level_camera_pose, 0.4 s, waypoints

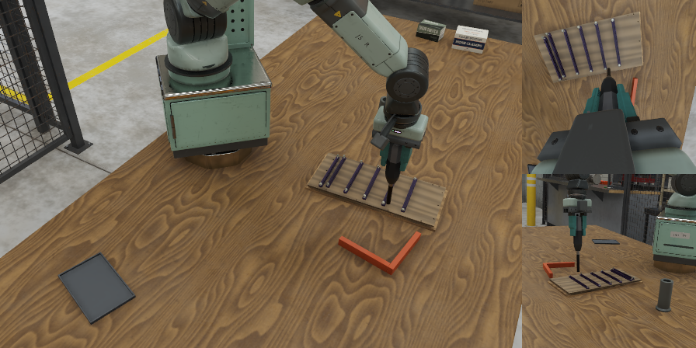R 289 636 800, 11 98 15, 89 -4 -46, 30. Camera 809, 1 65 76, 100 -1 0
R572659450511598515589496454030

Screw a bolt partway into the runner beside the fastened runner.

R572659450510598516589498454000
